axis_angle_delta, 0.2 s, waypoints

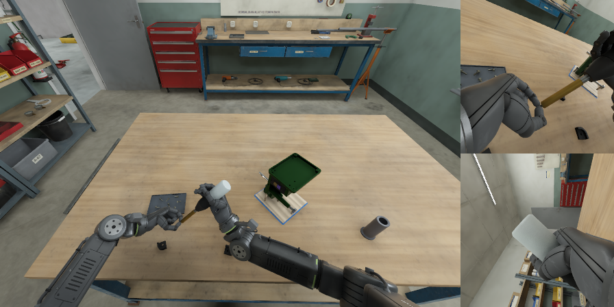R 436 84 242, 3 71 71, 99 6 -10, 0, tips 15 44 98, 17 46 104, 4 38 100, -10 43 103, -24 63 92. L 408 165 86, -20 -86 -47, -96 7 28, 0, tips 15 -33 91, 16 -47 91, 5 -37 54, -9 -36 48, -18 -35 44. Base. Camera 135 1 675, 72 0 -69, 0 -100 0

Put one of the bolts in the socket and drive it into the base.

right position: 0.0 0.0 0.1; thumb: 0.8 2.8 -2.4; index: -0.1 -2.7 -1.6; middle: 0.0 -0.1 -0.1; ring: 0.0 0.0 0.0; little: 0.1 0.0 0.0
left position: 0.0 0.0 0.0; thumb: 0.0 0.4 0.0; index: -0.1 -0.3 0.0; middle: 0.0 0.1 0.2; ring: 0.0 0.0 0.1; little: 0.0 0.0 0.1
base: 0.0 0.0 0.0
